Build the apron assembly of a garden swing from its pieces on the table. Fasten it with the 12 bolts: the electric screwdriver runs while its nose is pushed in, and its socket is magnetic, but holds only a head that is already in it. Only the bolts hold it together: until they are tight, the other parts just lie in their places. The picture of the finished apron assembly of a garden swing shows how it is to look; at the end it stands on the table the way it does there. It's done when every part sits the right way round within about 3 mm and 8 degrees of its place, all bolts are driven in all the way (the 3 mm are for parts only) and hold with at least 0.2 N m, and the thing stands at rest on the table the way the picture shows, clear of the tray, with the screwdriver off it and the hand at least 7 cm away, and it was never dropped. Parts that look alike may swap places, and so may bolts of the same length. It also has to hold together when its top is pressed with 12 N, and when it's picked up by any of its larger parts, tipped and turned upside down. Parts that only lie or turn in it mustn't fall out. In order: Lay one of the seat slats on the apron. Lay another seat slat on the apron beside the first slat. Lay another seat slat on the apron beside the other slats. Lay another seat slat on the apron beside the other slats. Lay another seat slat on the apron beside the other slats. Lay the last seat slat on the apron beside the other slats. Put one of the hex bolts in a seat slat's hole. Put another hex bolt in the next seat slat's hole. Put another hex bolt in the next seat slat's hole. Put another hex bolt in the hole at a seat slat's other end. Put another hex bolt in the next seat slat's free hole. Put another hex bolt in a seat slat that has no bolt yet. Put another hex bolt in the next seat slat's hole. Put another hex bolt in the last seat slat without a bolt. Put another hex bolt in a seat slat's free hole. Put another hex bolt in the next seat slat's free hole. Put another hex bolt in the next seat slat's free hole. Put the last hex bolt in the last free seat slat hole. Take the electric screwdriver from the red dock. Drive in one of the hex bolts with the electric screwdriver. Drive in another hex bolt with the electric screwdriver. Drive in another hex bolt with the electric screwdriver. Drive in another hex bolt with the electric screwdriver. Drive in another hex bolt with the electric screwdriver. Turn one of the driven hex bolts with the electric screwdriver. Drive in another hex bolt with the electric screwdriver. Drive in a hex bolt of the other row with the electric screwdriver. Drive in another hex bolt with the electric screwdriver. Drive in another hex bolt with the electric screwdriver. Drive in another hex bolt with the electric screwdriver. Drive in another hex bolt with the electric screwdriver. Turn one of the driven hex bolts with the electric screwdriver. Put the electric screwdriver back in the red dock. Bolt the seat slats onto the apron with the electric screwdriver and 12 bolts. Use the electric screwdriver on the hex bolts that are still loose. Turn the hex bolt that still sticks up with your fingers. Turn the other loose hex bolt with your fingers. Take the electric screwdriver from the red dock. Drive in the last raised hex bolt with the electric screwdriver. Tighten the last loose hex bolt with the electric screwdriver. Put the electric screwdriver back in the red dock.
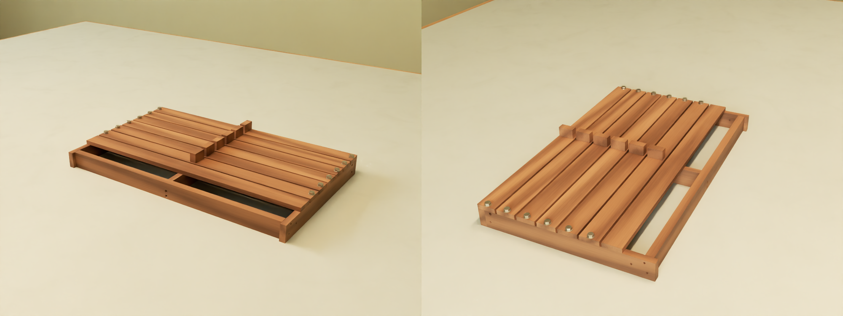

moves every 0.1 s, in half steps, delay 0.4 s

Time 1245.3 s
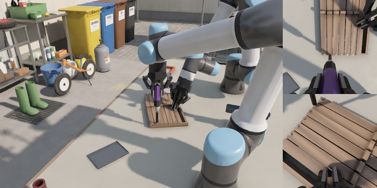C528 R542662519465590473438500578009 L516626488500600500600500509028

hold
hold
hold
hold
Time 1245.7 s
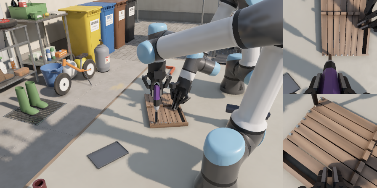C528 R542662519465590473438500578009 L516626489500600500600500509028

hold
hold
hold
hold
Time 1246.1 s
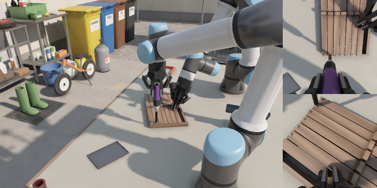C528 R542662519465590473438500578009 L516626489500600500600500509028

hold
hold
hold
hold
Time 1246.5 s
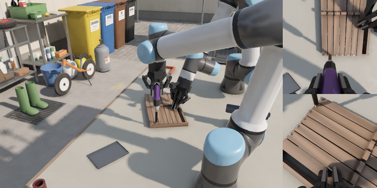C528 R542662519465590473438500578009 L516626489500600500600500509028

hold
hold
L500506500
L501510497
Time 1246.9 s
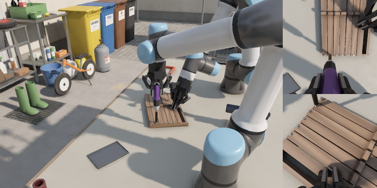C528 R542662519465590473438500578009 L516626489500600500600500509028

L501510497
L501508497
L501508497
L500510500
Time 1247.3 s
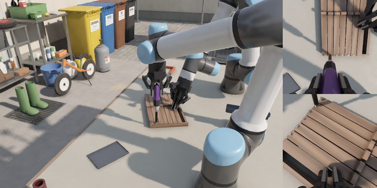C528 R542662519465590473438500578009 L516627489500600500600500509028

L500510500
hold
L500510500
L500508500
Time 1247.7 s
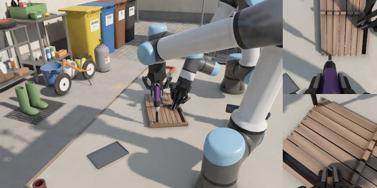C528 R542662519465590473438500578009 L516627488501600500600499509028

L500510500
L500510500
L500510500
hold
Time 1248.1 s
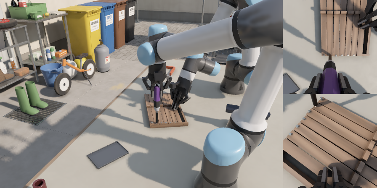C528 R542662519465590473438500578009 L516628488500600499600500509028

L500512500
hold
hold
hold
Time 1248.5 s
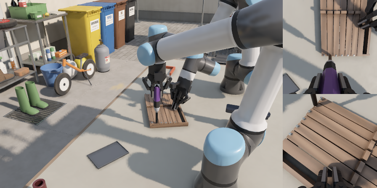C528 R542662519465590473438500578009 L516628488500600499600500509028

hold
hold
hold
hold
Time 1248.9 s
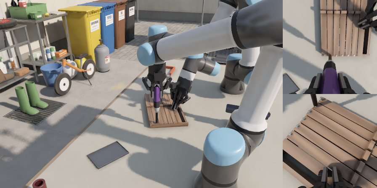C528 R542662519465590473438500578009 L516628488500600499600500509028

hold
hold
hold
L502510499
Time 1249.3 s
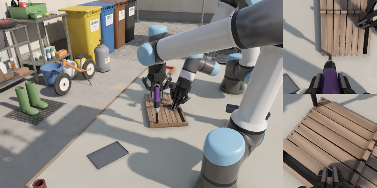C528 R542662519465590473438500578009 L516628488500600499600500509028

L502512499
hold
hold
hold
